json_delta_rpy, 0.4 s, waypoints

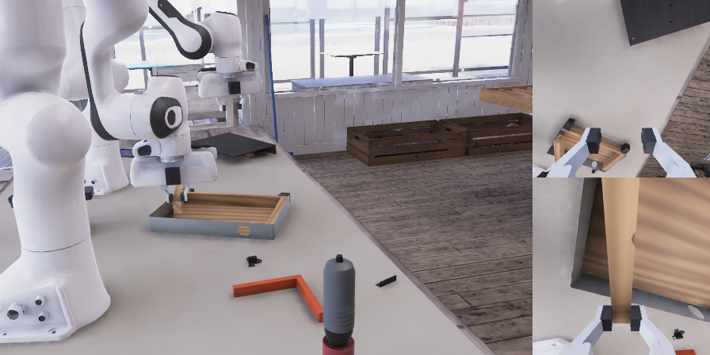R 272 -60 87, 0 -2 -100, 99 -10 0, 18. L 474 361 222, 0 0 -100, 99 17 0, 44. Camera 260 -1189 486, 19 93 -31, 98 -21 -4

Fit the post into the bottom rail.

{"right": {"position": {"x": -0.9, "y": -0.1, "z": -27.7}, "rotation": {"roll": 0.2, "pitch": 0.0, "yaw": 0.0}, "grip": 0.00}}
